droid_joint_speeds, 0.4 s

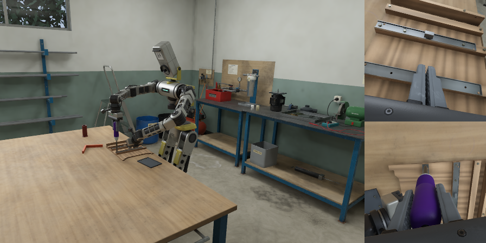R joints 86 -10 -90 38 -94 87 38, 548 52 198, 1 0 -100, 17 -98 0, 33. L joints 59 39 -94 81 -51 37 -84, 445 55 51, 0 -79 -62, -100 0 0, 3. Torso joints 446. Base. Camera 1187 1719 708, -57 -78 -25, -81 58 3

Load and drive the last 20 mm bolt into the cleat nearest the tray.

[-0.02, -0.01, -0.01, -0.03, -0.01, -0.02, -0.02, 0.78, 0.00, 0.00, 0.00, -0.01, 0.00, 0.00, 0.00, 0.94, 0.000, 0.000, 0.000, 0.000]
